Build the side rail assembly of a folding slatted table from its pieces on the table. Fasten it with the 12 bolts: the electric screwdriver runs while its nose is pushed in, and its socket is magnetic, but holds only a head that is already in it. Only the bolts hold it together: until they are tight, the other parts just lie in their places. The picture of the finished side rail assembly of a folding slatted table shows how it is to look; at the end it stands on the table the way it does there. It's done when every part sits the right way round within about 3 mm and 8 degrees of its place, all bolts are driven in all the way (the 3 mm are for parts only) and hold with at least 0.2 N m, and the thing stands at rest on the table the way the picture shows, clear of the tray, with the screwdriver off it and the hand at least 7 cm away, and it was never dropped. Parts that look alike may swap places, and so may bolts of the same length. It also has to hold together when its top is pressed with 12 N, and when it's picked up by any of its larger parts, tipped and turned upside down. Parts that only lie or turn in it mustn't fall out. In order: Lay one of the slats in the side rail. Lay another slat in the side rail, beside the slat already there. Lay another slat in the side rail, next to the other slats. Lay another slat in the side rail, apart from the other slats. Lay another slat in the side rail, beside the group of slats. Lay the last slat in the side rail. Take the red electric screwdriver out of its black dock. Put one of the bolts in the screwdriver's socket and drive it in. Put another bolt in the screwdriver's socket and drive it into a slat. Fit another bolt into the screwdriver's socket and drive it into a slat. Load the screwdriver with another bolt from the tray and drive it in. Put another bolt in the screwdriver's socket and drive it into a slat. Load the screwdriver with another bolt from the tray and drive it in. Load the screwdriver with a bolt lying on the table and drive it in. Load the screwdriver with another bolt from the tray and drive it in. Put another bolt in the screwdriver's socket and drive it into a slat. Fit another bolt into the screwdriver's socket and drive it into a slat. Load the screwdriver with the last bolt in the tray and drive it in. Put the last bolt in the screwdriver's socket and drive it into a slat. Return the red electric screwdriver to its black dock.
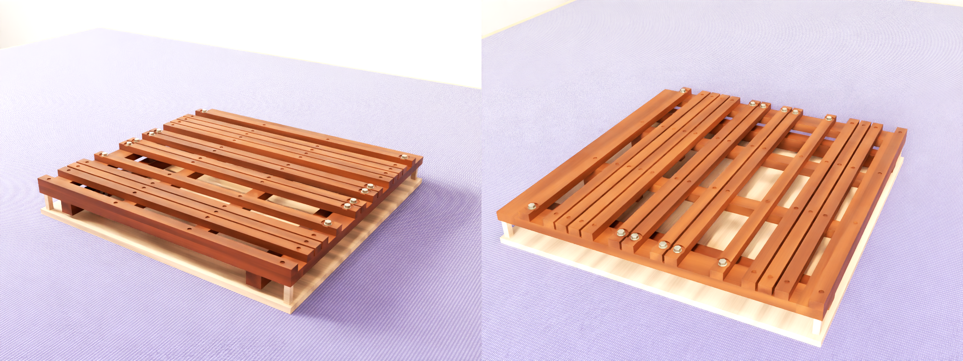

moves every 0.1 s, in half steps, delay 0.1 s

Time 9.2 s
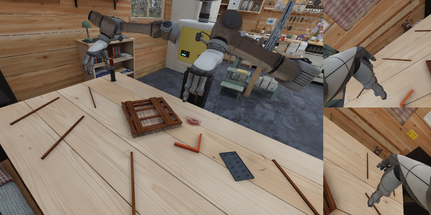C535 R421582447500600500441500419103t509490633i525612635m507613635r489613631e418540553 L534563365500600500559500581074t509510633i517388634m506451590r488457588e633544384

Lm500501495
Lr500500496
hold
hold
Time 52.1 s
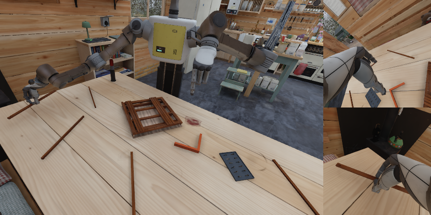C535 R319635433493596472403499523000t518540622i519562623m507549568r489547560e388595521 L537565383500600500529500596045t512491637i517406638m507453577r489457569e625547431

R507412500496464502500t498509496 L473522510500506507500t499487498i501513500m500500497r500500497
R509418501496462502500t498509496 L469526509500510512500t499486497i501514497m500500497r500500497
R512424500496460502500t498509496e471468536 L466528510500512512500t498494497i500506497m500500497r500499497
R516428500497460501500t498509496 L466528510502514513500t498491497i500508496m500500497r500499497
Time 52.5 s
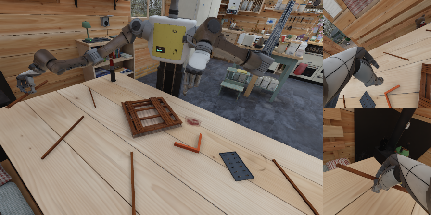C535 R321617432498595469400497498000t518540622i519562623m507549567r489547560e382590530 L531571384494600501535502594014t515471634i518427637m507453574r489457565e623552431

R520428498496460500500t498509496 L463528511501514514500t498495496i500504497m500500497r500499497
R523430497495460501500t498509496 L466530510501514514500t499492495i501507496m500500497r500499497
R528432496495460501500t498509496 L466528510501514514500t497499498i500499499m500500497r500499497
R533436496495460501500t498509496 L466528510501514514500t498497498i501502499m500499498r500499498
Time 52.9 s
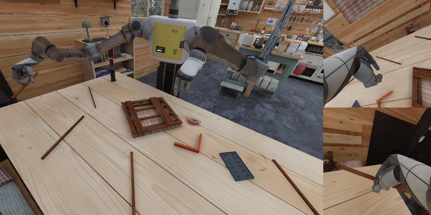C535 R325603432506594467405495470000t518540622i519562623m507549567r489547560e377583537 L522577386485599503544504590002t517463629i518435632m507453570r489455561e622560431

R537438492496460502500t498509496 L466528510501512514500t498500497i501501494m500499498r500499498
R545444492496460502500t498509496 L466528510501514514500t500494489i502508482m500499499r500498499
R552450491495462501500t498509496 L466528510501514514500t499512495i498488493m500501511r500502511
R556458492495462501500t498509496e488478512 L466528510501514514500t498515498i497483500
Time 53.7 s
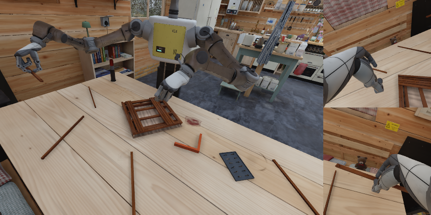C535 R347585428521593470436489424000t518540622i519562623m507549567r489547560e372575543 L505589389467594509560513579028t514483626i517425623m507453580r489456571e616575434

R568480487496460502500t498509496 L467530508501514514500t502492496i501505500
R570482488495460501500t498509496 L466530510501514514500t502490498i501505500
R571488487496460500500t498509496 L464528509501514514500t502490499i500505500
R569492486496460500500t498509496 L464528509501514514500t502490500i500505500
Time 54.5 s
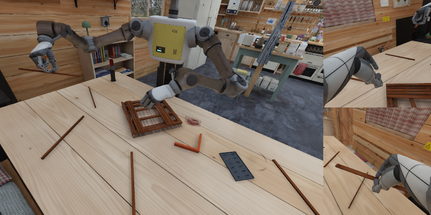C535 R376581422532593480488482402000t518540622i519562623m507549567r489547560e372574537 L488602393452586519571526566005t517466622i519436624m507453580r489456571e609586437

R570504484497460501500t498510496 L464528509501512514500t502482493i504518490r500500497
R570506484496460500500t498510496 L464528509501512514500t500502502i499493503m499500500r500500499
R569508486495460501500t498510496 L464528509502514513500t499504503i498491505m499500502r500500503
R571508487496462502500t498510496 L464528509502514513500
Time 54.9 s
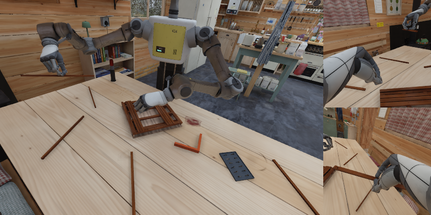C535 R390583419535593487517480404000t518541622i520561624m507549567r489547560e374575530 L479608395446580525574532558000t518459620i520442621m507453577r489456568e603590436

R572510485497462501500t498509496 L464526509501514514500m500500502
R570510484497462501500t498509496 L466528510501512514500i500499500m500500502
R572510485496460502500t498509496 L467528508500512512500
R571506487496460502500t498509496 L470526508501510510500e465504493
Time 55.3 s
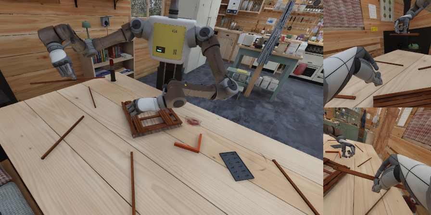C535 R405585416536593495544478413000t518541622i520561624m507549567r489547560e378577519 L471615397441575531577539551000t518461622i519437624m507453580r489456571e597591436

R574504486496460502500t498509496 L472522509501508510500
R576500485496462502500t498509496 L474520508500506507500
R579494484496466502500t498509496 L478516506500506504500
R579488484497472501500t498509496 L483512506
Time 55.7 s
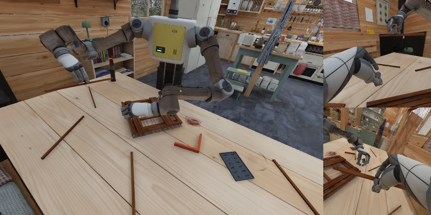C535 R420587413534594502567477430000t518541622i520561624m507549567r489547560e383577508 L464620398439571535577544547000t518461622i519437624m507453580r489456571e591594436

R573484488497480501500t498509496 L484512507499502502500
R559480491497488501500t498509496 L487510506
R543480495t498509496 L489506507
R522488499t498509496 L495502504
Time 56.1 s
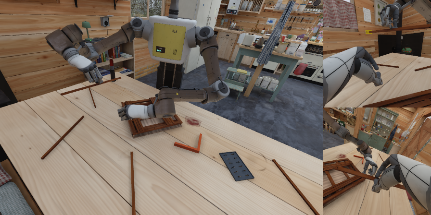C535 R434584411533594505576477440000t518541622i520561624m507549567r489547560e386577500 L461622399439570536577545545000t518461622i519437624m507453580r489456571e587595436

Rt498509496 L499500502
R502498501t498509496
Rt498509496
Rt498509496
Rt498509496
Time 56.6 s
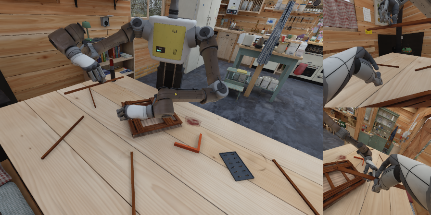C535 R435583411533594505576476439000t518541622i520561624m507549567r489547560e387577500 L460623399439570536577544545000t518461622i519437624m507453580r489456571e587595436

Rt498509496
Rt498509496
Rt498509496
Rt498509496
Rt498509496
Rt498509496
Rt498509496
Rt498509496
Rt498509496
Rt498509496
Rt498509496
Rt498509496
Rt498509496
Rt498509496
Rt498509496
Rt498509496
Rt498509496
Rt498509496
Rt499509496
Rt499509496
Rt499509496
Rt499509496
Rt499509496
Rt499509496
Rt499509496
Rt499509496
Rt499509496
Rt499509496
Rt499509496
Rt499509496
Rt499509496
Rt499509496
Rt499509496
Rt499509496
Rt499509496
Rt499509496
Rt499509496
Rt499509496
Rt499509496
Rt499509496
Rt499509496
Rt499509496
Rt499509496
Rt499509496
Rt499509496
Rt499509496
Rt499509496
Rt499509496
Rt499509496
Rt499509496
Rt499509496
Rt499509496
R509502505500498500500t499509496 L507494500
R522512513500496500500t499509496 L516486496
R542526523502492501500t499509496 L524474491499502502500
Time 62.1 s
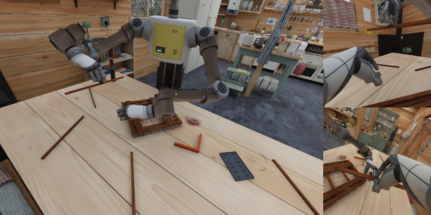C535 R437584412533594506577476440000t518541622i520561624m507549567r489547560e387578500 L461622398439571536577544545000t518461622i519437624m507453580r489456571e588595436

R559538530502484504500t499509496 L528460489495506504500
R569544537503474507500t500509496 L529444487492508505500
R579548540503466507500t500509496 L530434485490512506500
R584550543505464508500t500509496 L530426485487514506500
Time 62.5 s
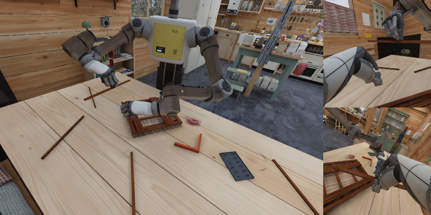C535 R450594419528595513587481454000t518541622i520561624m507549567r489547560e390583499 L467611395438571535578549538000t518461622i519437624m507453580r489456571e592591434

R585550544505464508500t500509496 L531424483486514508500
R584546546505462508500t500509496 L536428482486514508500
R587546545505462508500t500509496 L544436477487514506500e509472485
R587546545505464508500t500509496 L550466474487514506500
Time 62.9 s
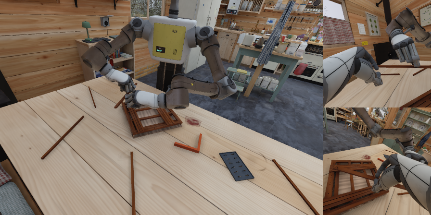C535 R466603428519596521596486476000t518541622i520561624m507549567r489547560e396586495 L473598392438571534579556527000t518461622i519437624m507453580r489456571e594587432

R586548547505464508500t500509496 L551510472487514506500
R584548546505464508500t500509496 L547546477489516507500
R583548545505464508500t500509496 L539566481489516507500
R581552544506464506500t500509496 L533570487487514506500
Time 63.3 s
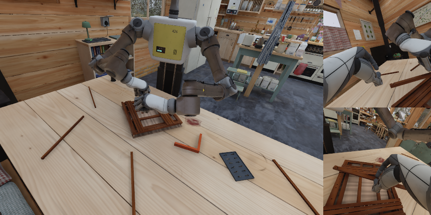C535 R483614437506596528600493502000t518541622i520561624m507549567r489547560e405591489 L483602386438571534578562513000t518461622i519437624m507453580r489456571e595587432

R576560541504464505500t500509496 L529566490487512506500
R561564534501470505500t500509497 L527556490490510506500
R539564524501480505500t500509497 L522546490492508502500
R521556515502490501500t500510496i501491495 L520534491
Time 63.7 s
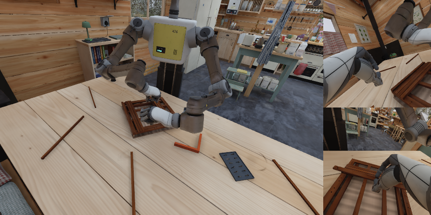C535 R498629445494595531596497527000t518541622i520561624m507549567r489547560e419597483 L490616383437571532575566500000t518461622i519437624m507453580r489456571e590593435

R507538509500496500500t500510496i501490496 L515518495498502499500
R500522504t500510496 L511506497
R499512502t500510496 L508502498
R499508502t500511495 L505500499498500499500
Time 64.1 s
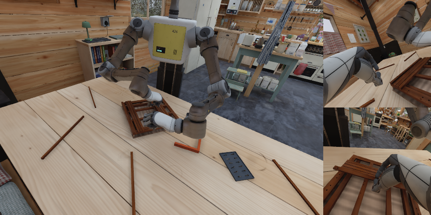C535 R499635446493595532596497528000t518541623i520561624m507549567r489547560e421599484 L493619381438571533575566499000t518461622i519437624m507453580r489456571e590593435

R499504502t500511495i501491495
R501502503t500511496 L502498501
Rt500511496
R500500504t500511495
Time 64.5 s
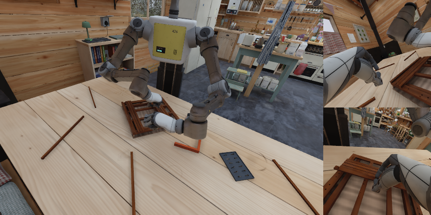C535 R499636446493595531596498528000t518541623i520561624m507549567r489547560e421599484 L494619381438572532575566499000t518461622i519437624m507453580r489456571e590593435

Rt500511495
Rt500511495
R499498502t500511495
Rt500511495
Rt500511495
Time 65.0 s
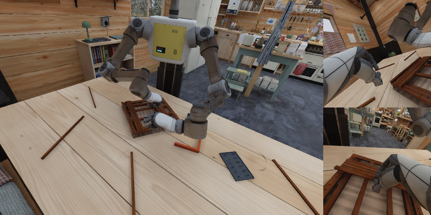C535 R499636446493595531596497528000t518541623i520561624m507549567r489547560e421599484 L494619381438572532575566499000t518461622i519437624m507453580r489456571e590593435

Rt500511495
Rt500511495
Rt500511495
Rt500511495
Rt500511495
Rt500511495
Rt500511495
Rt500511495
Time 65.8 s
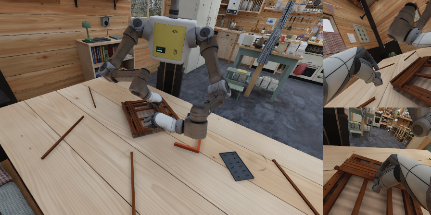C535 R499636446493595531596497528000t518541623i520561624m507549567r489547560e421599484 L494619381438572532575566499000t518461622i519437624m507453580r489456571e590593435

Rt500511495
Rt500511495
Rt500511495
Rt500511495
Rt500511495
Rt500511495
Rt500511495
Rt500511495
Rt500511495
Rt500511495
Rt500511496
Rt500511496
Rt500511495
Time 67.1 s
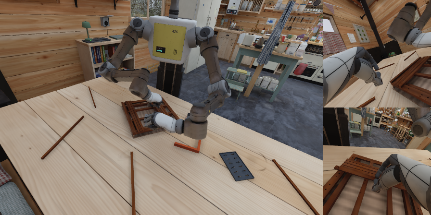C535 R499636446493595531596497528000t518541623i520561624m507549567r489547560e421599484 L494619381438572532575566499000t518461622i519437624m507453580r489456571e590593435

Rt500511495
Rt500511495
Rt500511495
Rt500511495
Rt500511495
Rt500511495
Rt500511495
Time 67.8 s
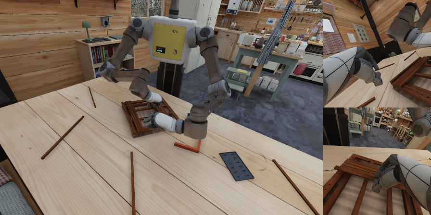C535 R499636446493595531596497528000t518541623i520561624m507549567r489547560e421599484 L494619381438572532575566499000t518461622i519437624m507453580r489456571e590593435

Rt500511495
Rt500511495
Rt500511495
Rt500511495
Rt500511495
Rt500511495
Rt500511495
Rt500511495
Rt500511495
Rt500511495
Rt500511496
Rt500511496
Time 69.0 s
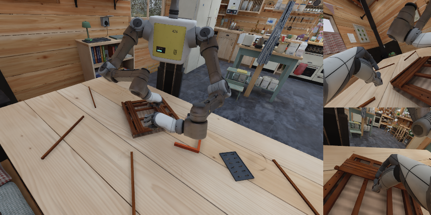C535 R499636446493595531596497528000t518541623i520561624m507549567r489547560e421599484 L494619381438572532575566499000t518461622i519437624m507453580r489456571e590593435

Rt501511495
Rt501511495
Rt501511495
Rt501511495
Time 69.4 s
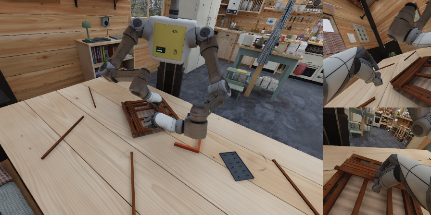C535 R499636446493595531596497528000t518541623i520561624m507549567r489547560e421599484 L494619381438572532575566499000t518461622i519437624m507453580r489456571e590593435

Rt501511495
Rt501511495
Rt501511495
Rt501510495
Rt501510495
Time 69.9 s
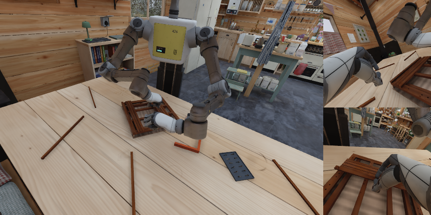C535 R499636446493595531596497528000t518541623i520561624m507549567r489547560e421599484 L494619381438572532575566499000t518461622i519437624m507453580r489456571e590593435

Rt501511496
Rt501511496
Rt501511496
Rt501511495
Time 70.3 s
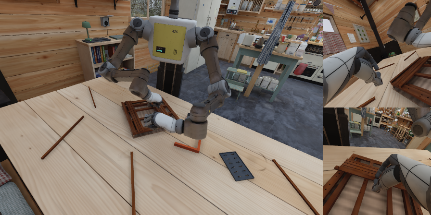C535 R499636446493595531596497528000t518541623i520561624m507549567r489547560e421599484 L494619381438572532575566499000t518461622i519437624m507453580r489456571e590593435

Rt501511495
Rt501511495
Rt501511495
Rt501511495
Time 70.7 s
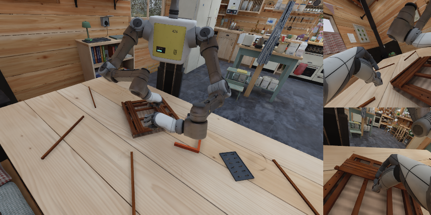C535 R499636446493595531596497528000t518541623i520561624m507549567r489547560e421599484 L494619381438572532575566499000t518461622i519437624m507453580r489456571e590593435

Rt501511495
Rt501511495
Rt501511495
Rt501511495
Rt501511496
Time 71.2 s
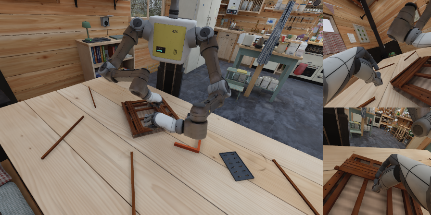C535 R499636446493595531596497528000t518541623i520561624m507549567r489547560e421599484 L494619381438572532575566499000t518461622i519437624m507453580r489456571e590593435

Rt501511496
R499500502t501511495
R496506502503496499500t501511495
R495512504504494500500t501511495
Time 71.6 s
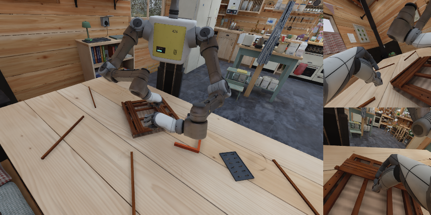C535 R498637446493595532596497529000t518541623i520561624m507549567r489547560e421599484 L494619381438572532575566499000t518461622i519437624m507453580r489456571e590593435

R496512502t501511495
R499512502t501511495
R499510502t501511495
R499508502t501510495
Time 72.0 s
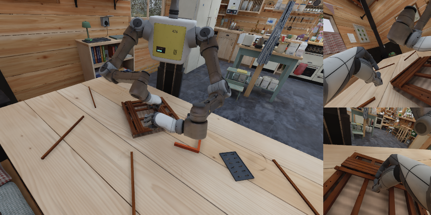C535 R498640446492594533595497531000t518541623i520561624m507549567r489547560e422600484 L494619381438572532575566499000t518461622i519437624m507453580r489456571e590593435

R499506502t501510495
R501504503t501510496
R502504501t501511496
Rt501511496
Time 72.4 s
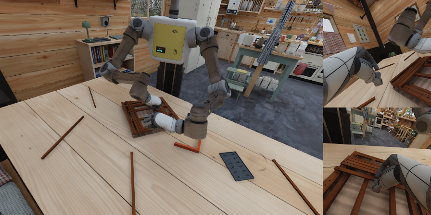C535 R498641446492594533595497531000t518541623i520561624m507549567r489547560e423600484 L494619381438572532575566499000t518461622i519437624m507453580r489456571e590593435

R499500502t501511496
R498500503t501511495
R497500505t501511495
R499500506t501511495
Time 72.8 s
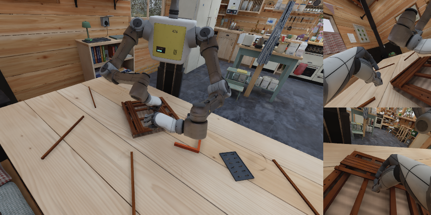C535 R498642446492594533595497531000t518541623i520561624m507549567r489547560e422600484 L494619381438572532575566499000t518461622i519437624m507453580r489456571e590593435

Rt501510495
Rt501511495
R500500500t501511496
Rt501511496
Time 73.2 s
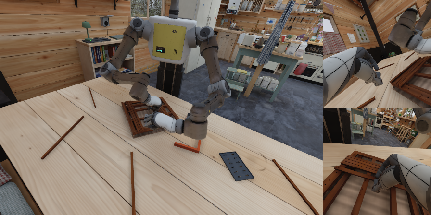C535 R498642447492594533595497531000t518541622i520561624m507549567r489547560e422601484 L494619381438572532575566499000t518461622i519437624m507453580r489456571e590593435

Rt501511496
Rt501511495
Rt501511495
Rt501511495
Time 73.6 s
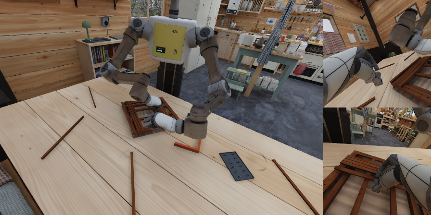C535 R498642446492594533595497531000t518541623i520561624m507549567r489547560e423601484 L494619381438572532575566499000t518461622i519437624m507453580r489456571e590593435

Rt501511496
Rt501511496
Rt501511496
Rt501511495
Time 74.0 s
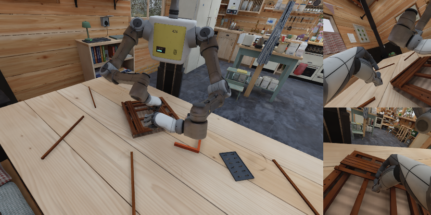C535 R498642446492594533595497531000t518541623i520561624m507549567r489547560e423601484 L494619381438572532575566499000t518461622i519437624m507453580r489456571e590593435

Rt501511495
Rt501511495
Rt501510495
Rt501510496
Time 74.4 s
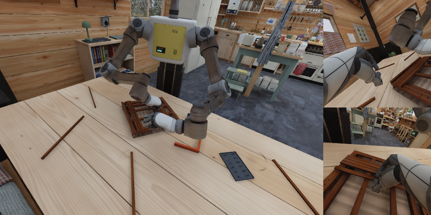C535 R498642446492594533595497531000t518541623i520561624m507549567r489547560e423601484 L494619381438572532575566499000t518461622i519437624m507453580r489456571e590593435

Rt501510496
Rt501511496
Rt501511496
Rt501511496
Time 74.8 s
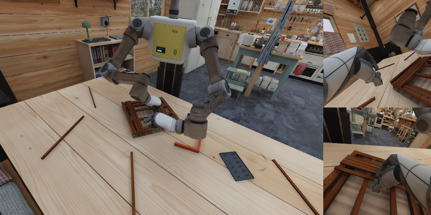C535 R498642446492594533595497531000t518541623i520561624m507549567r489547560e423601484 L494619381438572532575566499000t518461622i519437624m507453580r489456571e590593435

Rt501511495
Rt501510495
Rt501510495
Rt501510496
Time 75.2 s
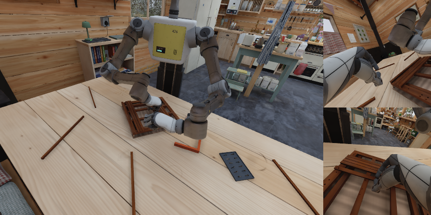C535 R498642446492594533595497531000t518541622i520561624m507549567r489547560e423601484 L494619381438572532575566499000t518461622i519437624m507453580r489456571e590593435

Rt501511496
Rt501511496
Rt501511496
Rt501511495
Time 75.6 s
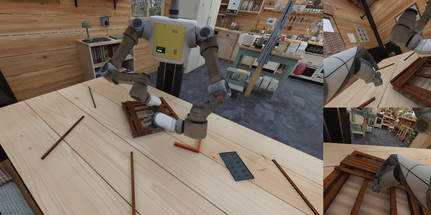C535 R498642446492594533595497531000t518541623i520561624m507549567r489547560e423601484 L494619381438572532575566499000t518461622i519437624m507453580r489456571e590593435

Rt501510495
Rt501510495
Rt501510496
Rt501511496
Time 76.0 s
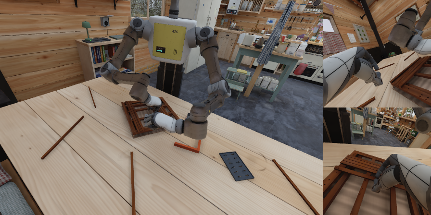C535 R498642446492594533595497531000t518541622i520561624m507549567r489547560e423601484 L494619381438572532575566499000t518461622i519437624m507453580r489456571e590593435

Rt501511496
Rt501506498i501495498
Rt500501500i500499500
Rt500499500i500501500
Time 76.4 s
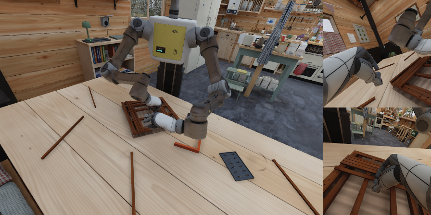C535 R498642446492594533595497531000t518541623i520561624m507549567r489547560e423601484 L494619381438572532575566499000t518461622i519437624m507453580r489456571e590593435

hold
Rt500498500i500502500
Rt500498500
Rt500498500i500502500m500499503r500499502
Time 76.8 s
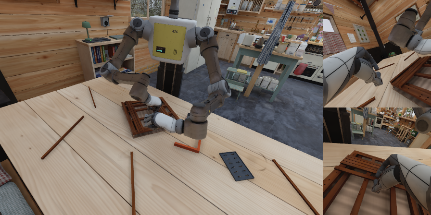C535 R498642446492594533595497531001t518539623i520563624m507549567r489547560e423601484 L494619381438572532575566499000t518461622i519437624m507453580r489456571e590593435

Ri499501500m500498507r500497506
Rm500498508r501497507
R499496502m500500507r501498507
Rt500498500i500502500m500500505r500499505
